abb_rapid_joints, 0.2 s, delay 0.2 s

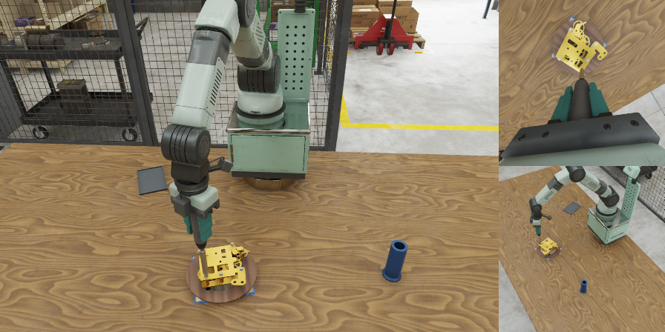R joints 8 40 -4 95 4 46 16, 510 -127 213, 0 0 -100, 50 87 0, 30. Camera 1105 63 806, -82 -10 -57, -10 99 -3
MoveAbsJ [7.8,39.8,-4.2,94.8,3.7,45.8,16.2], vmax, fine, tool0;
g_MoveTo 29.9;

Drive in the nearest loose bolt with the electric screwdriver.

MoveAbsJ [7.5,40.4,-4.3,95.3,3.6,44.2,16.4], vmax, fine, tool0;
g_MoveTo 0.3;
